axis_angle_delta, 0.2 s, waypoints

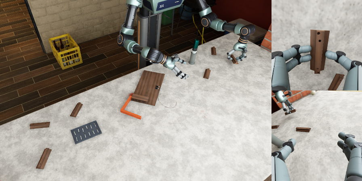R 543 -183 124, 47 75 -47, 78 -60 -17, 103, tips 0 -60 146, 12 60 147, -12 60 147. L 589 276 43, 1 -9 -100, -54 -84 7, 30, tips 0 28 130, 12 -19 131, -12 -19 131. Base. Camera 1258 -1000 964, -60 38 -70, 53 85 0

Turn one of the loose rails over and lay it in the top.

right position: 0.0 6.5 -2.0; rotation: 0.51 -0.38 0.77 30.4; gripper: 11.9; thumb: 0.0 -0.9 0.0; index: 0.0 0.7 0.0; middle: 0.0 0.7 0.0
left position: -1.2 -7.7 2.0; rotation: -0.93 0.12 0.34 24.8; gripper: 1.6; thumb: 0.0 -1.0 -0.4; index: 0.0 0.8 -0.4; middle: 0.0 0.8 -0.4
base: 0.0 0.0 0.0
